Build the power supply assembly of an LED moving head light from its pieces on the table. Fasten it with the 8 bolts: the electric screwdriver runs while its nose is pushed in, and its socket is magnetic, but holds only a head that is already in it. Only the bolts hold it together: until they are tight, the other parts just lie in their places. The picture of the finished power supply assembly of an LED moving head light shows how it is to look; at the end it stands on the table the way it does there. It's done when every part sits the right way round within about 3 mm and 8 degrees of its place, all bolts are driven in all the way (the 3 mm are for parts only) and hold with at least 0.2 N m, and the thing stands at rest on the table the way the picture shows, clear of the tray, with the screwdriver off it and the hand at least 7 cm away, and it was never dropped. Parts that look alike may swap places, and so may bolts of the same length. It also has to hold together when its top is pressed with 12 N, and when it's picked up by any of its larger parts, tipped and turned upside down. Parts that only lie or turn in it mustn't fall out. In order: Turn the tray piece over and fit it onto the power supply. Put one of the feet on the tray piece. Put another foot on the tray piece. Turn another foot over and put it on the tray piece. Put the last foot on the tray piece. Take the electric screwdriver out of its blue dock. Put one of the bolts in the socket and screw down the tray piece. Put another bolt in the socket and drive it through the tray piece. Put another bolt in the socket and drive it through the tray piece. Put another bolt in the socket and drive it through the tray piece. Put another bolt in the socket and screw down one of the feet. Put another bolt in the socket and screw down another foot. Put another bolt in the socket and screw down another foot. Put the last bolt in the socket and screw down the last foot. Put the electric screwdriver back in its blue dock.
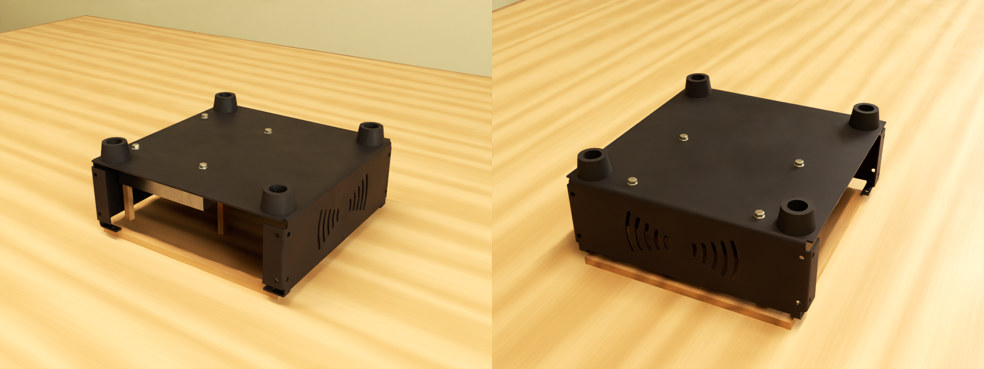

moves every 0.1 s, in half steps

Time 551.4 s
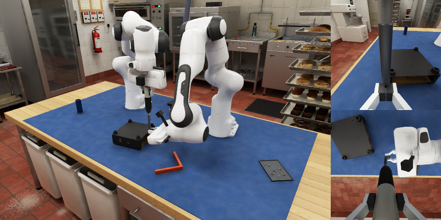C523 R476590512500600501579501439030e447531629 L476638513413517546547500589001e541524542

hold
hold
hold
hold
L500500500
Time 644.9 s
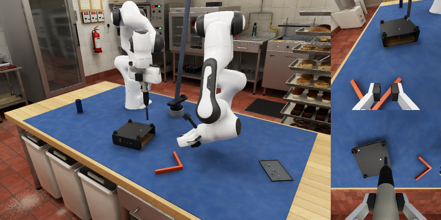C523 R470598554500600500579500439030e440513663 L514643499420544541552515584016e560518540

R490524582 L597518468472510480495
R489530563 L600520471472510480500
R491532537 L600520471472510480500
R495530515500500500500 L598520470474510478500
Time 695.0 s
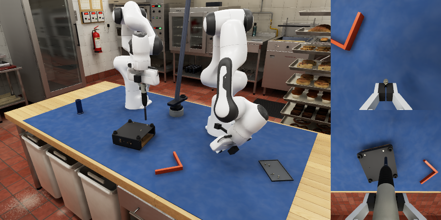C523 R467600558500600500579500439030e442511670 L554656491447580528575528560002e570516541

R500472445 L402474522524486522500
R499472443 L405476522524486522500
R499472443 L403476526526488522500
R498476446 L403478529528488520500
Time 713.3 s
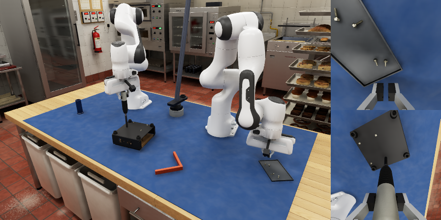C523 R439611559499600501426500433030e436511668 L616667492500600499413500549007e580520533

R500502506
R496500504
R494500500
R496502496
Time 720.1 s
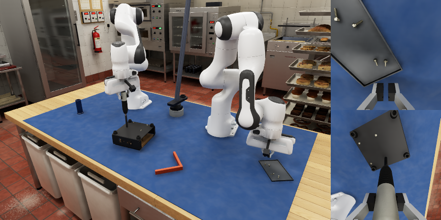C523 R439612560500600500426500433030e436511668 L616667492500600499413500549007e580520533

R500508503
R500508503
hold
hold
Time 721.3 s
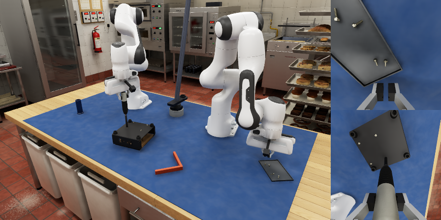C523 R439613560500600500426500433030e436511668 L616667492500600499413500549007e580520533

hold
hold
R500510503
hold
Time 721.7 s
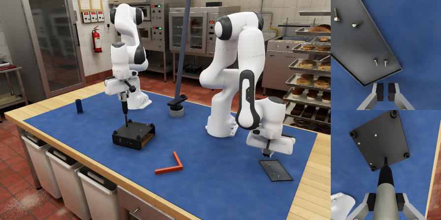C523 R439613560500600500426500433030e436511668 L616667492500600499413500549007e580520533

hold
R500510503
hold
hold
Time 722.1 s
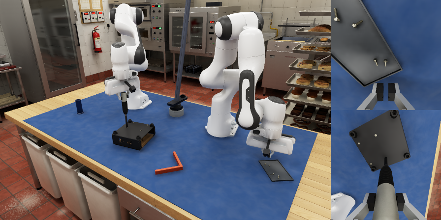C523 R439613560500600500426500433030e436511668 L616667492500600499413500549007e580520533

R500510503
hold
hold
R500512503
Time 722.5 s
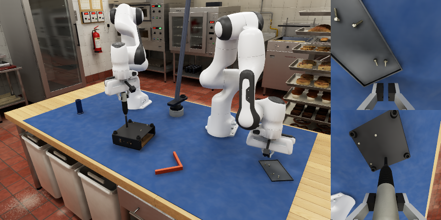C523 R439613560500600500426500433030e436511668 L616667492500600499413500549007e580520533

hold
hold
R500510503
hold
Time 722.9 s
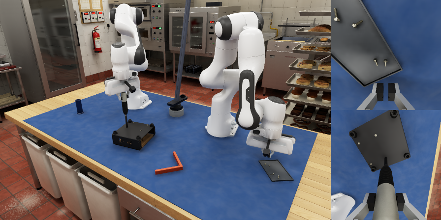C523 R439613560500600500426500433030e436511668 L616667492500600499413500549007e580520533

hold
hold
R500512503
L496508493500498500500e489508486
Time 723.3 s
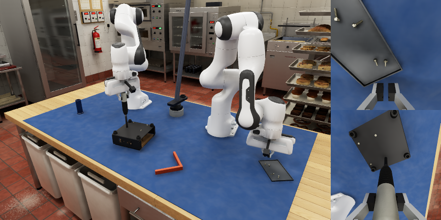C523 R439613560500600500426500433030e436511668 L616667492500600499413500548007e580520533

L490518484500496500500
L488526481501496499500
L492526486501496499500
L496520490
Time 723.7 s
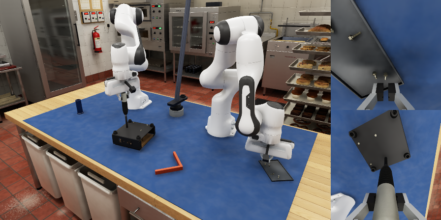C523 R439613560500600500426500433030e436511668 L614672489501600500411501546007e578524527

L499512496
L499506499
L500504500
L500504500
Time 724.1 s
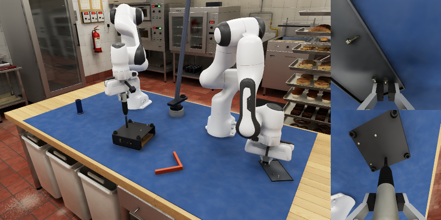C523 R439613560500600500426500433030e436511668 L614673489501600500411501546007e579525524

L500504500
R500510503 L500504500
L500504500
R500512503 L501504501
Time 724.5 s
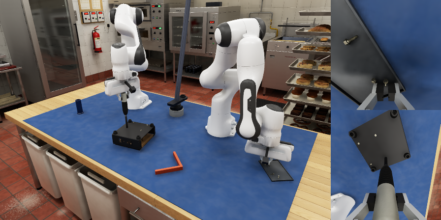C523 R439614560500600500426500433030e436511668 L614674489501600500411501546007e579526524

hold
L500502500
hold
hold
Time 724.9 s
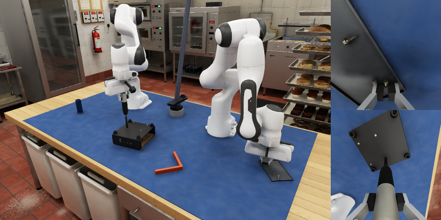C523 R439614560500600500426500433030e436511668 L614675489501600500411501546007e580526523

hold
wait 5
L500500500500500500493
hold
hold
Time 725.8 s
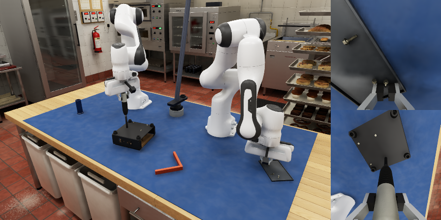C523 R439614560500600500426500433030e436511668 L614675489501600500411501546005e580526523

hold
L500502500
hold
hold
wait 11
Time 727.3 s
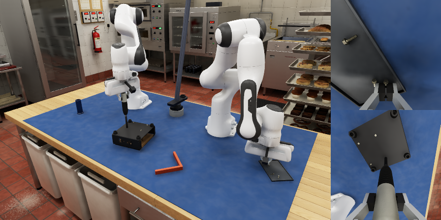C523 R439614560500600500426500433030e436511668 L614675489501600500411501546002e580526523

hold
hold
hold
hold
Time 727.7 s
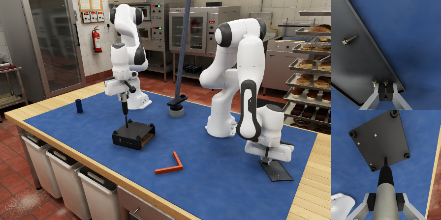C523 R439614560500600500426500433030e436511668 L614675489501600500411501546002e580526523

hold
hold
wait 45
L497494500
L494482500501502501500
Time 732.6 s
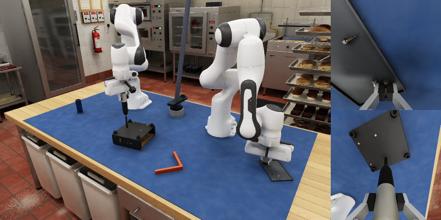C523 R439614560500600500426500433030e436511668 L614674489501600500411500546002e579526524

L479472504503508506500
L452472510507516513500
L425474514509524521500
L408476516511530526500
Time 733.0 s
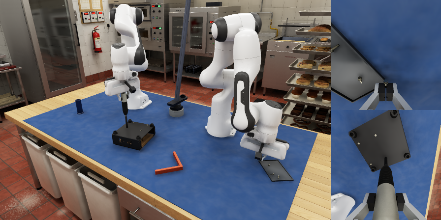C523 R439614560500600500426500433030e436511668 L605669490492600505417491555002e577520532

R500502503 L402476519509534530500
R500486503 L399476519508534531500
R501470501 L396476516508534534500
R501456499 L394476516505532534500
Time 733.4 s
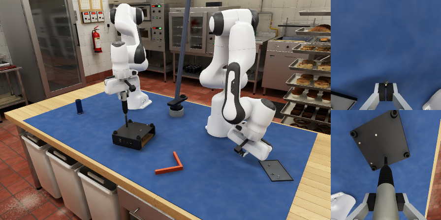C523 R439611560500600501426500433030e437511669 L583664494473595514437471572002e576516541

R509448486 L395476514503532535500
R519452471 L398474515502530537500
R528462460 L398474515502530537500
R531468454 L398474517499528537500
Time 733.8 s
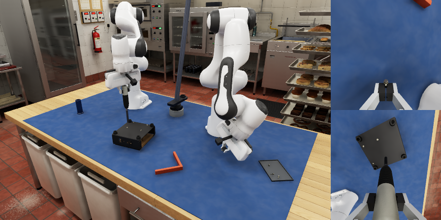C523 R443601555500600501425500433030e437511668 L562659497455586524464458583002e574515545

R531472451 L395474517498528538500
R534474448 L395474514496526540500
R532474447 L395476514495526541500
R534474448 L399476516493524542500
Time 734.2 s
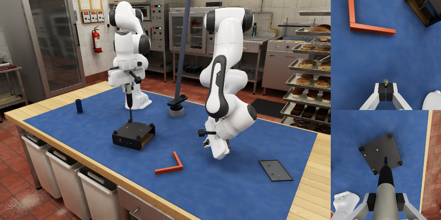C523 R450596544499600501426501433030e436513659 L540654501439572533494455589002e571515545

R531474448 L401476517492522541500
R532474450 L402476519491520542500
R531474451 L401476517491518542500
R532474450 L402476516491516542500
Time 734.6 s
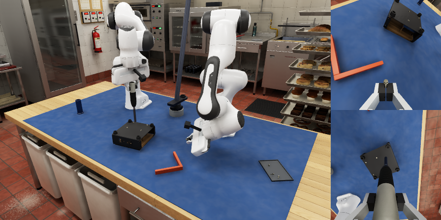C523 R456591534500600501426501433030e436517650 L519648505426555539521464591002e566516543

R531474448 L399474516489516544500
R531476448 L398476515488514545500
R534478448 L396476513488512545500
R541482450 L398474512486510544500
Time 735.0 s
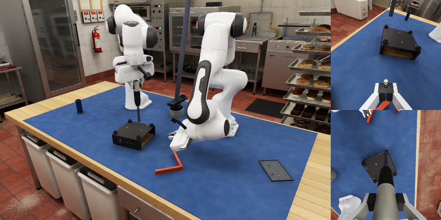C523 R463586523500600501425500433030e437522639 L498643508417535544540481590002e561519537

R548486454 L401474515486508541500
R550496460 L412482518489504532500
R547502469 L429490518494500522500
R539504477 L449494516498500513500
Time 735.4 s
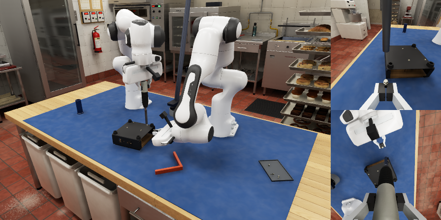C523 R473585514499600501426500433030e440530629 L479639511413519546547499588002e555523533

R527502485 L469498511
L487500504
L496500501
hold
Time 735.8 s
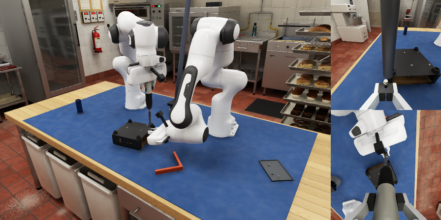C523 R477585513499600501426500433030e441532627 L475639513413517546547500588002e553524533

hold
hold
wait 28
R497506500
R494514500
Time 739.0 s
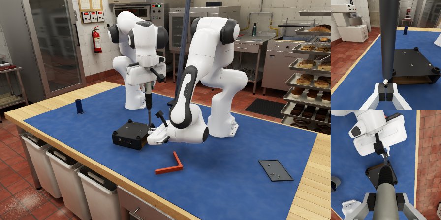C523 R477586513499600501426500433030e441532627 L475639513413517546547500588002e553524533

R492520500
R494518500
R497514500
R500512500
